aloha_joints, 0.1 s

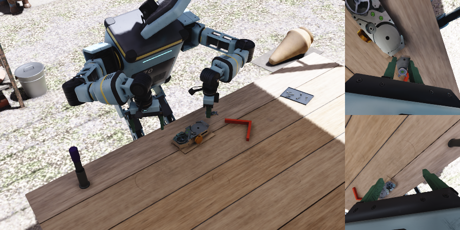R joints 137 47 -89 86 -80 104 71, 556 -301 268, 0 0 -100, -51 -86 0, 104. L joints 112 28 -84 106 86 -93 -57, 463 81 93, -5 -3 -100, -71 71 1, 31. Torso joints 355. Base. Camera 1666 -848 1288, -67 41 -62, 57 82 -8
[1.950, 0.486, -1.460, 1.853, 1.500, -1.623, -0.992, 0.28, 2.391, 0.815, -1.548, 1.506, -1.388, 1.813, 1.247, 0.94, 0.355, 0.000, 0.000, 0.000]

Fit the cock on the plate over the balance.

[1.957, 0.346, -1.464, 1.770, 1.502, -1.626, -1.044, 0.19, 2.390, 0.815, -1.548, 1.507, -1.388, 1.813, 1.247, 0.94, 0.356, 0.000, 0.000, 0.000]
